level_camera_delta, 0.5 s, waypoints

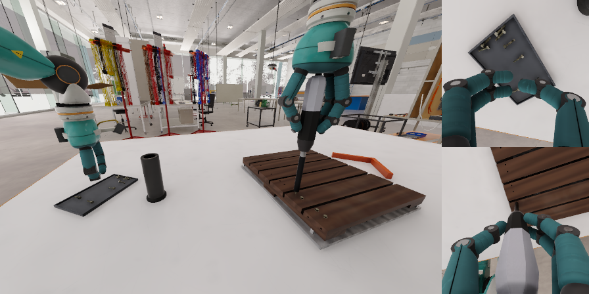R 162 53 273, 0 100 1, 100 0 8, 23, tips 0 -20 145, 12 20 146, -12 20 146. L -317 201 330, 0 100 0, 58 0 -82, 7, tips 0 12 129, 12 -11 131, -12 -11 131. Base. Head -4 20. Camera 248, 0 34 94, 100 0 0

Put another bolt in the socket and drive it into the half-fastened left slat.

R501504500500500500480t500528486i500477491m500477491 L500499500500500500499t500500500i500500500m500500500 E501500
